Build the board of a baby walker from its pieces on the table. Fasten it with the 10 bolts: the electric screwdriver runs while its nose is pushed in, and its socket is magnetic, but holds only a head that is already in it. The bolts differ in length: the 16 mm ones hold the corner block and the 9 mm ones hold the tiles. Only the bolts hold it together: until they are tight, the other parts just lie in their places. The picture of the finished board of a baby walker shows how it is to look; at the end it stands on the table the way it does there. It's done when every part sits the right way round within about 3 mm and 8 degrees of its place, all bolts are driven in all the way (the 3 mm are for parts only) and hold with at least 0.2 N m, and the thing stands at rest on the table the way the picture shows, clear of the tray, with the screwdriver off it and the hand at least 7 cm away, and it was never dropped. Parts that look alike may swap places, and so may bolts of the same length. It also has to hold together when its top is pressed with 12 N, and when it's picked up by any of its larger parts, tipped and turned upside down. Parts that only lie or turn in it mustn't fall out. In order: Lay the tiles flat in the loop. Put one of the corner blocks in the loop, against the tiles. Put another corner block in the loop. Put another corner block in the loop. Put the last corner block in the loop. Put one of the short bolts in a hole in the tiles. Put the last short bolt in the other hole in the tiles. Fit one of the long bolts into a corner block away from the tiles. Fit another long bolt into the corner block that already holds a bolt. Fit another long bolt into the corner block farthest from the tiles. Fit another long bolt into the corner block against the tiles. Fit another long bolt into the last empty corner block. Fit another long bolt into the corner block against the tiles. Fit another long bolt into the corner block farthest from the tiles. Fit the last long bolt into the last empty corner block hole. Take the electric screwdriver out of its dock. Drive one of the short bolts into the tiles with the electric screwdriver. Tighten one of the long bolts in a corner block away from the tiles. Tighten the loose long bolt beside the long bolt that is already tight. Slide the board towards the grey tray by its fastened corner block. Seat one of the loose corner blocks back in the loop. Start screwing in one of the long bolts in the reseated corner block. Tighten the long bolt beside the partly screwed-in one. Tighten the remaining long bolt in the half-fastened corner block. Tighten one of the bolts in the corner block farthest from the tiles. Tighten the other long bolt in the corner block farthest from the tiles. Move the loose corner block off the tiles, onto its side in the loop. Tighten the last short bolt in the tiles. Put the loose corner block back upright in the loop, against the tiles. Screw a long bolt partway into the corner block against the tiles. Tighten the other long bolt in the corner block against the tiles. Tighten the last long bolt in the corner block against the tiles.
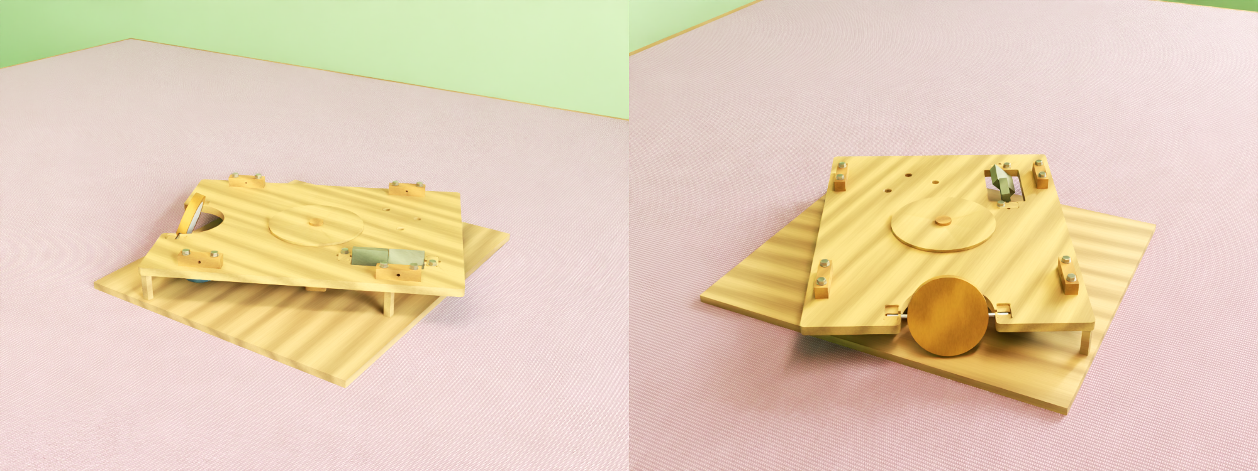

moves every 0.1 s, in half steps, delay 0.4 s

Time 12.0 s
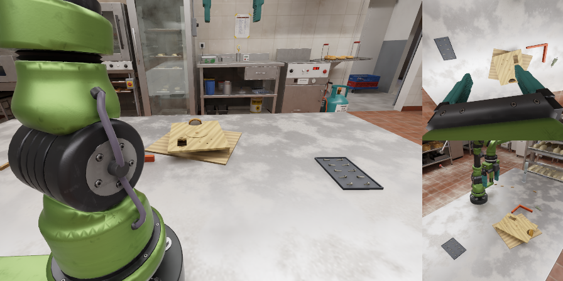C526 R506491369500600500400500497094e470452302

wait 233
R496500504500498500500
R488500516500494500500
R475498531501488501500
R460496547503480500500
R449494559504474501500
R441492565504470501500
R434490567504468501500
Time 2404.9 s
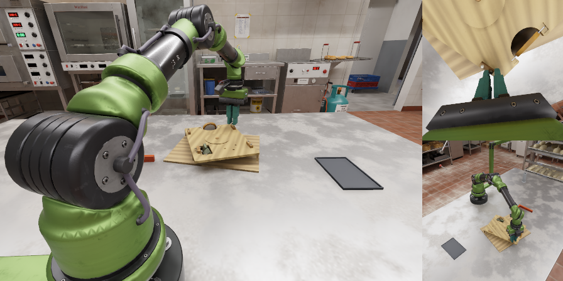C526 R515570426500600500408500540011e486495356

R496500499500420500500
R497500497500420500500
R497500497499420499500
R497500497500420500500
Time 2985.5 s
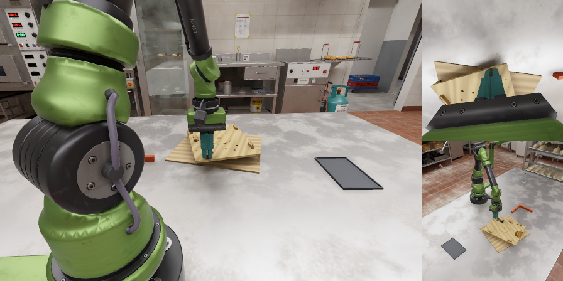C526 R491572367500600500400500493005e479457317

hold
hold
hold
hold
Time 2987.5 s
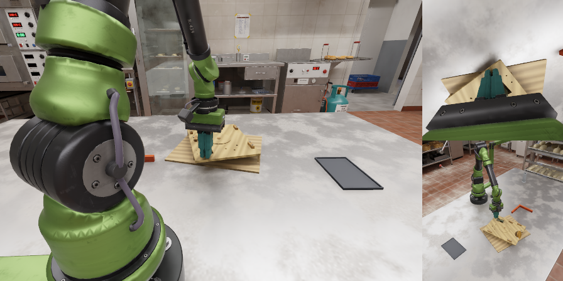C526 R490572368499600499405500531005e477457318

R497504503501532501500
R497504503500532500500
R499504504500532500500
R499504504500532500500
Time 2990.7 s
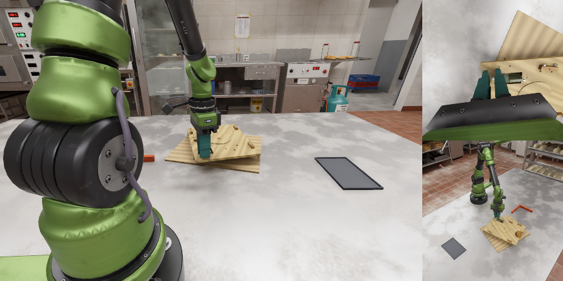C526 R489573369500600500468500595015e472457320

R501500499500462500500
R501500499500462500500
R501500499500464500500
R501500499500464500500
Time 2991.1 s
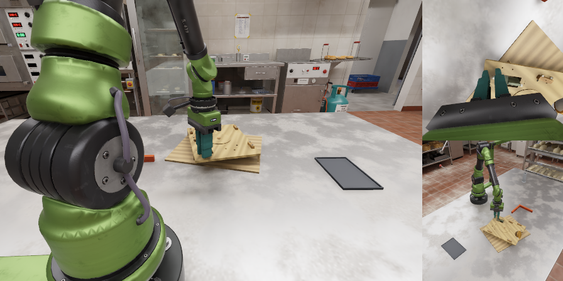C526 R489572368500600500444500583015e473457319

R503500497500462500500
R501500496500462500500
R500502497500462500500
R503502500500464500500
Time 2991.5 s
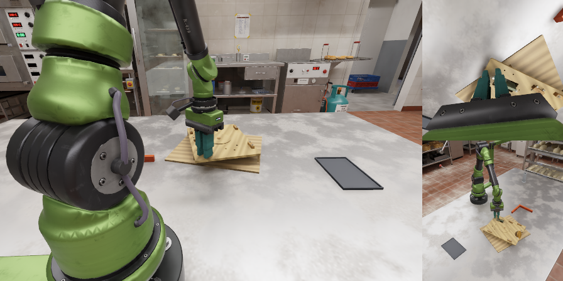C526 R490572368500600500423500564015e474457319

R503502500500464500500
R503500500500462500500
R503500500500462500500
R503500500500462500500
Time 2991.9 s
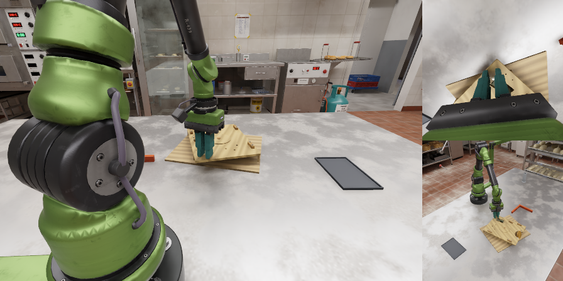C526 R490572368500600500408500540015e475457318

R503498500500464500500
R503498500500470500500
R503500500500478500500
R501502499500488500500
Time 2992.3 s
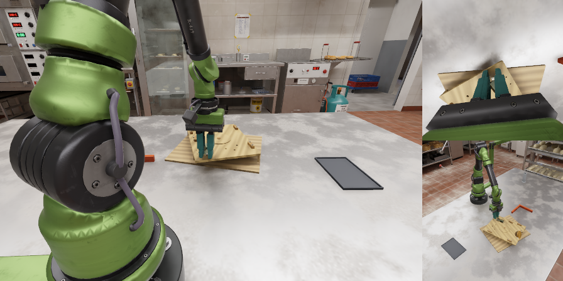C526 R491573368500600500401500513015e477457318

R500500500
hold
hold
hold
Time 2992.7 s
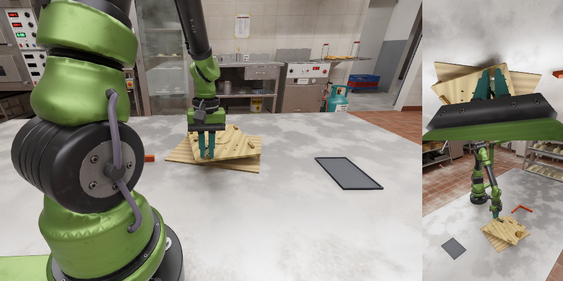C526 R491572368500600500400500494015e478457317

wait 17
R501500501
hold
hold
R501500499
hold
hold
hold
hold
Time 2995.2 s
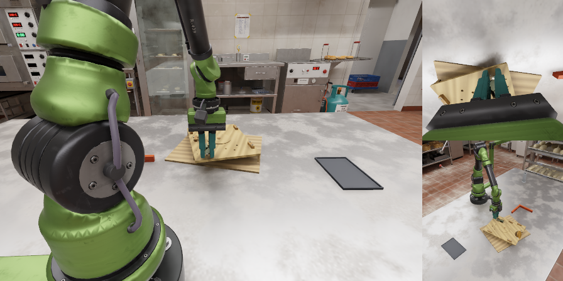C526 R491572368500600500400500493015e478457317

R500502500
hold
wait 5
R497498500
hold
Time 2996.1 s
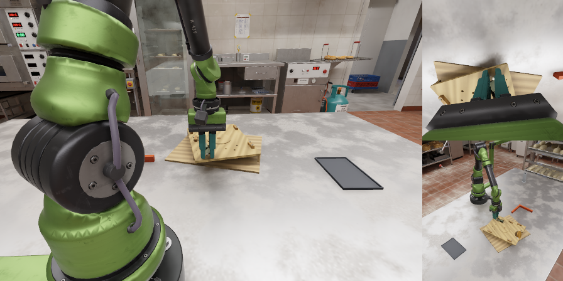C526 R492573367500600500400500493015e478457317

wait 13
R500500500500500500495
hold
R500500500500500500495
hold
R500500500500500500504
R500500500500500500504
R500500500500500500504
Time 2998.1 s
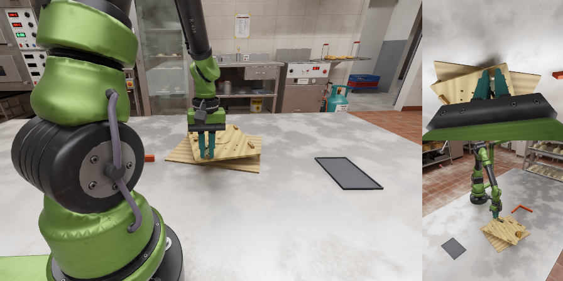C526 R491572368500600500400500493015e478457317

R500502500500500500504
hold
hold
hold
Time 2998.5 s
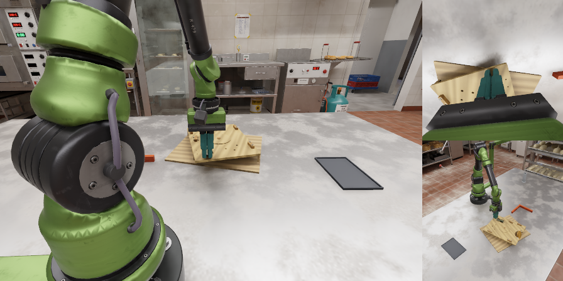C526 R491572368500600500400500493005e478457317

hold
hold
hold
hold
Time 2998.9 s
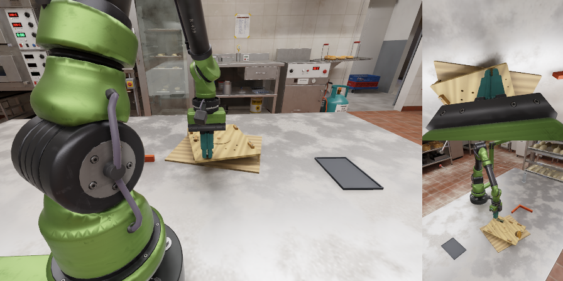C526 R491572368500600500400500493005e478457317

hold
hold
hold
R501504499500502500500
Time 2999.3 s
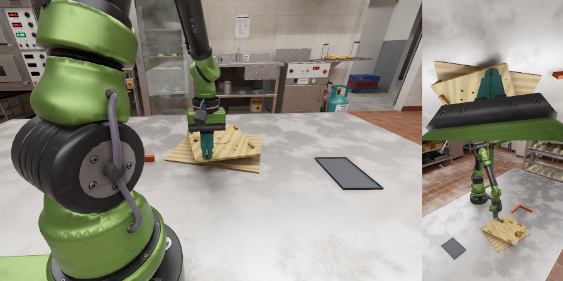C526 R491572368500600500400500493005e478457317

R500504500500508500500
R500504500499518501500
R500504500497526500500
R497504500499530499500
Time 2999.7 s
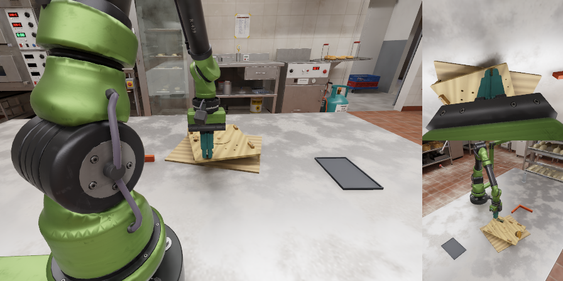C526 R491572368500600500400500493005e478457317

R497504500500532500500
R497504500500532500500
R497504500500532500500
R497504500500532500500
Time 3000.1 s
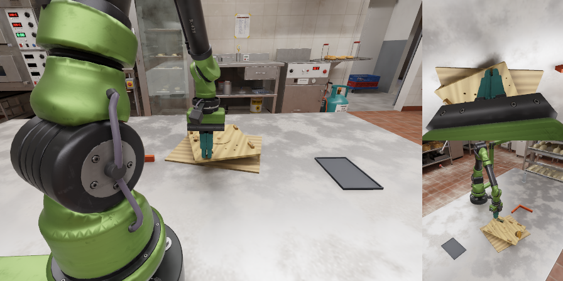C526 R491572368499600499400499507005e477457318

R499502499500532500500
R497502500500532500500
R497502500500532500500
R497502500500532500500
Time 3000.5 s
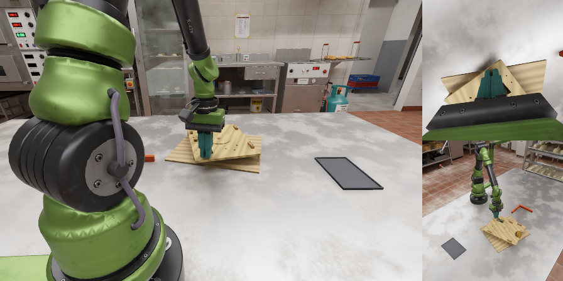C526 R490572368500600500404500529005e476457318

R497502500499532501500
R497502500499532501500
R497502500500532500500
R497502500500532500500
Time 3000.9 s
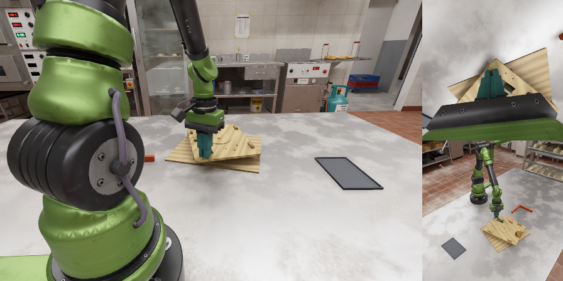C526 R490572368500600500414500550005e475457318

R497502500499532501500e504502501
R497502500499532501500
R497502500500532500500
R497502500500532500500
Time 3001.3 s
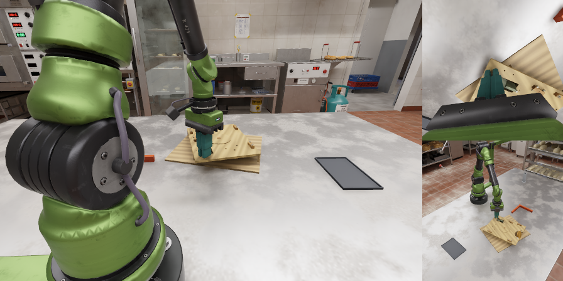C526 R490572368500600500428500569005e474457319

R497502500499532501500
R499502499499532501500
R497502500499530501500
R500502500497528500500
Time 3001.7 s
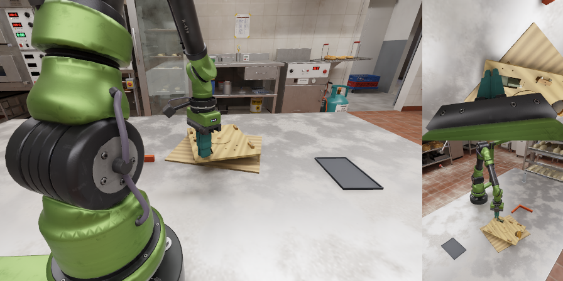C526 R489572369500600501446499584005e474457319

R500502500497522500500
R500502500500516500500
hold
hold
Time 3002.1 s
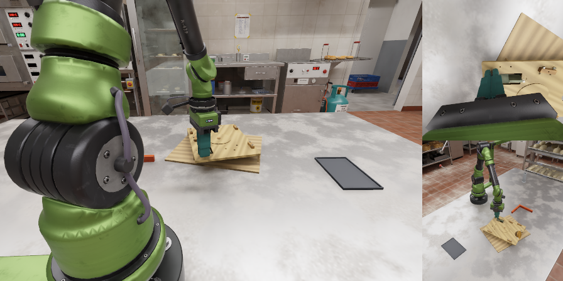C526 R489572369500600500466499594005e473457320

hold
hold
R501502499500500500515
R501502499500500500510
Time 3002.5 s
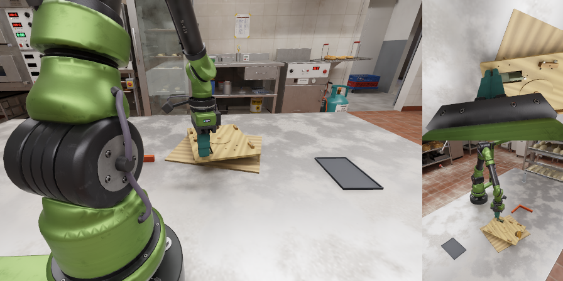C526 R489572369500600500475500597005e472457320

hold
hold
hold
R500498500500494500500
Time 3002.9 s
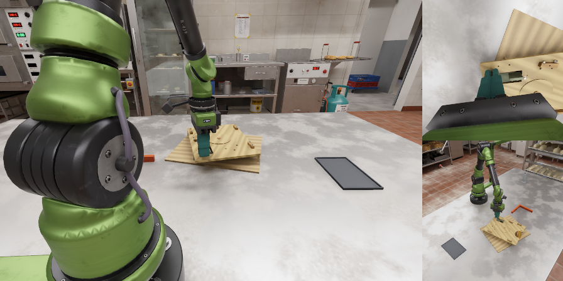C526 R489572369500600501476499597005e472457320

R500496503500486500500
R501496501500476500500
R500500497500468500500
R500500497500464500500
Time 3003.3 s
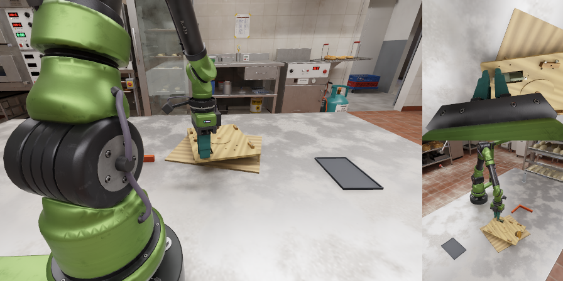C526 R489573369500600500475500597015e472457320

R501500499500462500500
R501500499500462500500
R501500496500462500500
R501500496500462500500
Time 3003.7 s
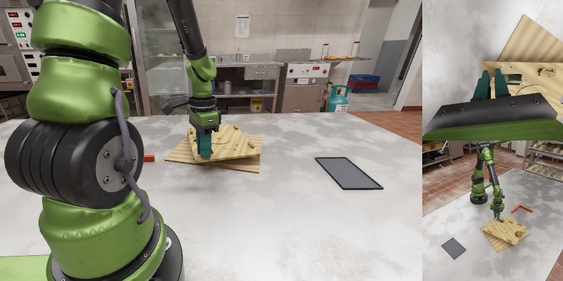C526 R489572369500600500457500590015e473457319

R503500497500462500500
R503500497500462500500
R504500498500464500500
R503500500500464500500
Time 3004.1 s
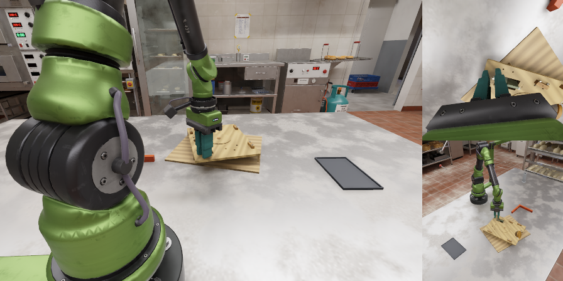C526 R489572368499600500434500575015e474457319

R501498501500462500500
R503498500500462500500
R504500498500464500500
R504500498500464500500
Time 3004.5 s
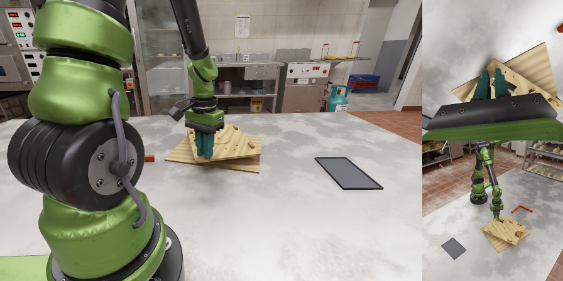C526 R490572368499600500416499554015e475457318

R501502499500462500500
R503502500500462500500
R504502498500462500500
R503500500500468500500
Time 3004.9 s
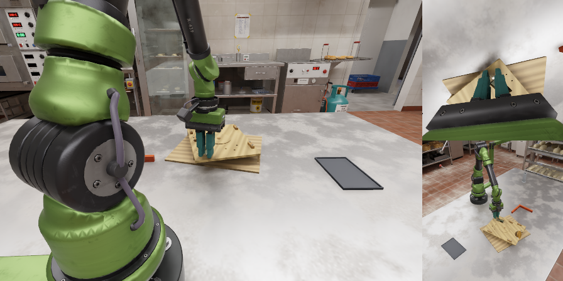C526 R491572368499600500404499529015e476457318

R501500499500476500500
R500500500500486500500
hold
hold
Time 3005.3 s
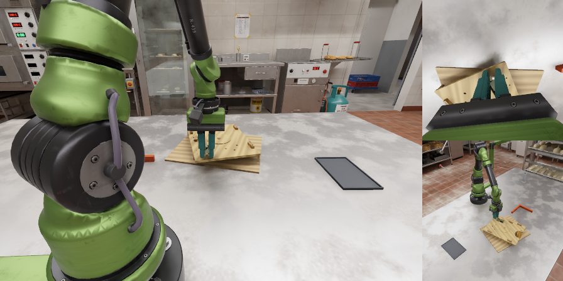C526 R491572368499600500400499501015e478457317

hold
hold
hold
hold
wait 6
